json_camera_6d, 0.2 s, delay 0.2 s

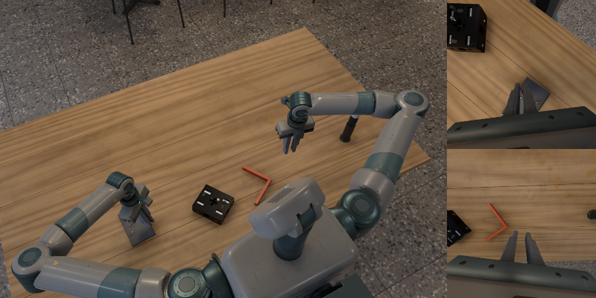R 253 0 1487, 0 56 83, 96 -23 16, 21. L -276 271 1443, 22 61 76, -28 79 -55, 8. Base. Camera 1403, 1 -56 -83
{"right": {"position": [0.253, 0.000, 1.487], "rotation": [-0.283, -0.792, 0.541, 0.959, -0.231, 0.163], "gripper": 0.021}, "left": {"position": [-0.276, 0.271, 1.443], "rotation": [0.934, 0.098, -0.344, -0.284, 0.789, -0.545], "gripper": 0.008}, "base": [0.000, 0.000, 0.000]}

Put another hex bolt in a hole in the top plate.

{"right": {"position": [0.252, 0.000, 1.488], "rotation": [-0.283, -0.792, 0.540, 0.959, -0.232, 0.163], "gripper": 0.021}, "left": {"position": [-0.180, 0.215, 1.438], "rotation": [0.738, -0.156, -0.657, -0.324, 0.772, -0.547], "gripper": 0.000}, "base": [0.000, 0.000, 0.000]}
